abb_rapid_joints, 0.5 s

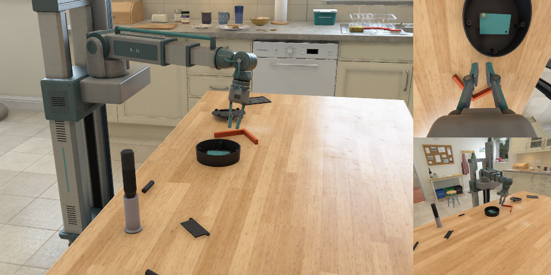R joints 17 89 87 87 -12 -93 65, 627 -224 99, -13 -18 -97, -98 -13 16, 15. Torso joints 605. Base. Camera 935 -1843 674, -23 91 -36, 97 24 -2
MoveAbsJ [16.8,88.7,87.4,87.0,-12.1,-93.1,64.8], vmax, fine, tool0;
g_MoveTo 15.4;
Set_torso [605.0];
Set_base [0.0,0.0,0.0];

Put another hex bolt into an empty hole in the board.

MoveAbsJ [5.7,88.5,94.9,94.4,-3.3,-104.4,63.6], vmax, fine, tool0;
